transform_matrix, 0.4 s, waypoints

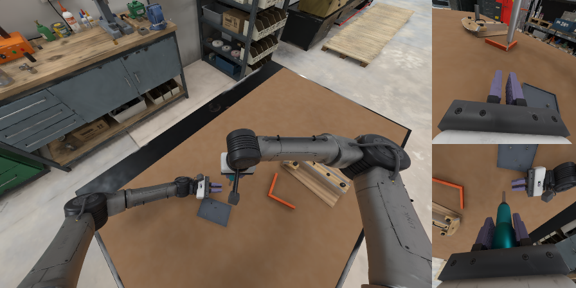R 391 -61 295, 2 0 -100, -1 100 0, 34. L 389 -14 69, -1 -99 -13, -100 1 -1, 12. Base. Head 0 60. Camera 227 0 768, 50 0 -87, 0 -100 0
right matrix: -1.000 -0.006 0.024 0.391 -0.006 1.000 0.005 -0.061 -0.024 0.005 -1.000 0.295; gripper: 0.034
left matrix: -0.008 -1.000 -0.010 0.389 -0.130 0.010 -0.991 -0.014 0.992 -0.007 -0.130 0.069; gripper: 0.012
base: 0.000 0.000 0.000
head: 0.001 1.046

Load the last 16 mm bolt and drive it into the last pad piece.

right matrix: -1.000 -0.006 0.025 0.412 -0.006 1.000 0.004 -0.121 -0.025 0.004 -1.000 0.294; gripper: 0.000
left matrix: -0.297 -0.922 -0.248 0.348 -0.067 0.279 -0.958 -0.042 0.953 -0.268 -0.145 0.085; gripper: 0.017
